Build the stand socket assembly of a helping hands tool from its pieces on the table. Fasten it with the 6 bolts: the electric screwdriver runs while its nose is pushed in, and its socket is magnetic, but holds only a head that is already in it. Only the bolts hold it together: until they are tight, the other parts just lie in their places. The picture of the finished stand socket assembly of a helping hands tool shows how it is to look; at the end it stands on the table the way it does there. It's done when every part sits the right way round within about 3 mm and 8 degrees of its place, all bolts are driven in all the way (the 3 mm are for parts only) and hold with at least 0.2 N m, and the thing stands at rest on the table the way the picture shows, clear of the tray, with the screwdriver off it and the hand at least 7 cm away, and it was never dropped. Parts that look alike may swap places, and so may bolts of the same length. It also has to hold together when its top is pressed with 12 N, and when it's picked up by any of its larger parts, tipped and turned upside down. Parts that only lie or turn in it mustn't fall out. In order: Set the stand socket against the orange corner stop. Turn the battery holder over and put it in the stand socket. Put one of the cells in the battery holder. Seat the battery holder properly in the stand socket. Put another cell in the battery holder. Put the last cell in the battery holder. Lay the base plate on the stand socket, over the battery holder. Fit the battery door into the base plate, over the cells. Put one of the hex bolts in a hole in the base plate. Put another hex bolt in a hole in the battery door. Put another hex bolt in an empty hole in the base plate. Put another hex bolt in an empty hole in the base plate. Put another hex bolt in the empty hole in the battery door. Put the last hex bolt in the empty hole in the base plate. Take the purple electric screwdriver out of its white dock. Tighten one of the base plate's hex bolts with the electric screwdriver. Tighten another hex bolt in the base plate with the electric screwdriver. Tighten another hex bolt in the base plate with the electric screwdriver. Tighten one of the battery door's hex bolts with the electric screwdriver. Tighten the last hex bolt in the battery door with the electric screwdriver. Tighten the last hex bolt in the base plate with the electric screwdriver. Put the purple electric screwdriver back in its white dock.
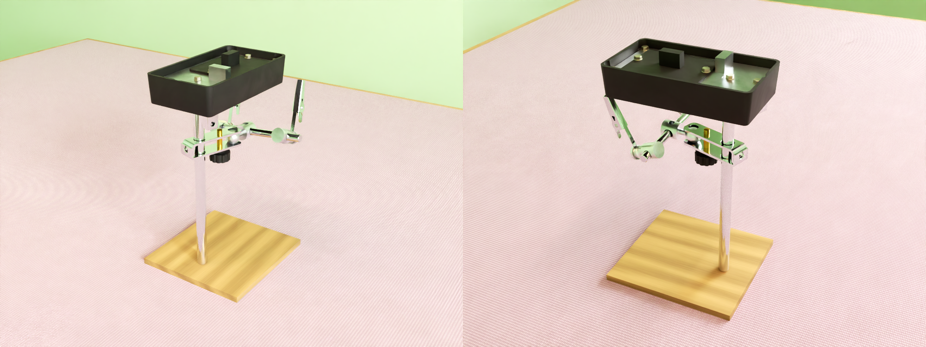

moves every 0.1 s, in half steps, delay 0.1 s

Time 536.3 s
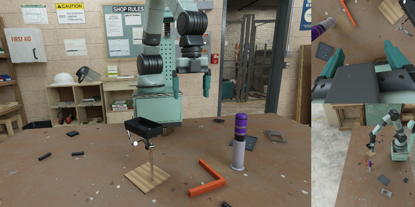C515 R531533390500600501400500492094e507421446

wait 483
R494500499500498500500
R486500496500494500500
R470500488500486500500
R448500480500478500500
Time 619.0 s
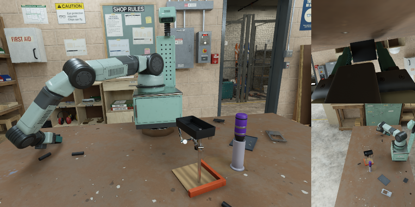C515 R365596448493550586400500492068e425510417

hold
R500500500497500500500
R500500500492500499500
R500500503483500498500
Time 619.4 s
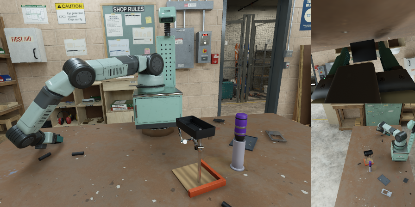C515 R365596448494552585400500492068e425509417

R500500503475500497500
R500498503465500498500
R500498503456500497500
R498498501451500496500
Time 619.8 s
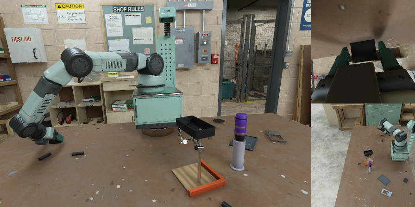C515 R365596448494567574400500492068e423499420

R500500500451500496500
R501500502451500496500
R501500502448500496500
R500498500447500494500
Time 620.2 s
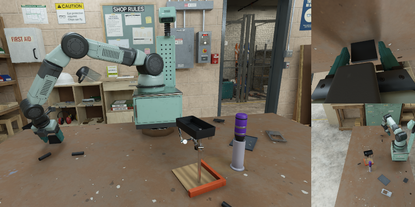C515 R365596449497589546400500492068e418482432

R498498501445502495500
R500498503445502495500
R500498503448500496500
R500498503448500496500
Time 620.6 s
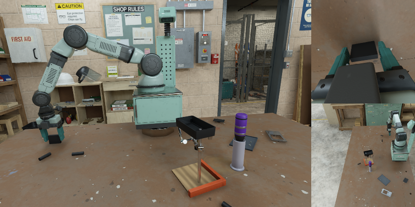C515 R365596449500600508400501492068e411471455

R501500502445500495500
R501500502445500495500
R500498503447500494500
R500498503447500494500
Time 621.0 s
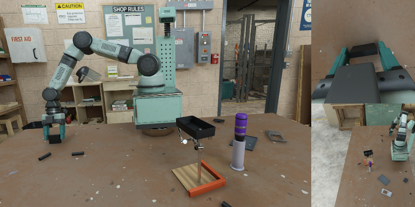C515 R365595449503594466400501492068e407476495

R498500501448500496500
R500502503451500496500
R500500503449500494500
R500500503452500495500
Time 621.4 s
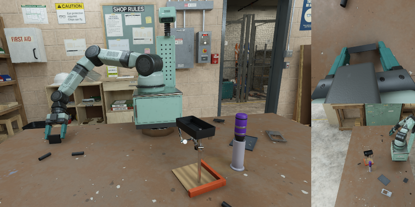C515 R365595449506576435400501492068e412494520

R501500502459500497500
R500500500470500498500
R500500500479500499500
R500500500489500499500
